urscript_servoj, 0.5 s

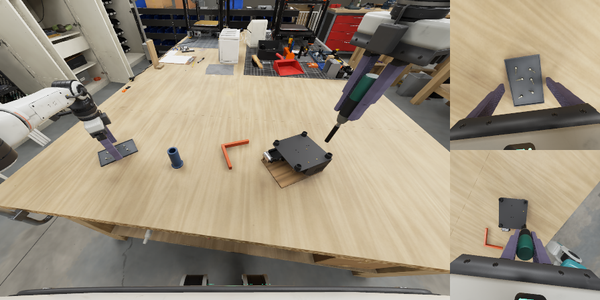R joints 121 51 -96 92 -70 107 114, 455 -291 309, 1 0 -100, -95 -32 0, 30. L joints 82 38 -91 30 -88 82 118, 592 477 28, -1 0 -100, 81 59 -1, 114. Torso joints 302. Base. Head 0 48. Camera 149 0 509, 67 0 -74, 0 -100 0
servoj([2.1074, 0.8925, -1.6758, 1.6040, -1.2199, 1.8688, 1.9878]) # right
rq_move(195) # right
servoj([1.4292, 0.6632, -1.5843, 0.5252, -1.5405, 1.4317, 2.0617]) # left
rq_move(27) # left
set_torso([0.302])
set_base([0.000, 0.000, 0.0000])
set_head([-0.0017, 0.8385])

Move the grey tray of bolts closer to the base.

servoj([2.1084, 0.8914, -1.6752, 1.6028, -1.2190, 1.8702, 1.9880]) # right
rq_move(255) # right
servoj([1.4007, 0.6533, -1.5821, 0.5061, -1.5378, 1.4028, 2.0521]) # left
set_base([0.000, 0.000, 0.0004])
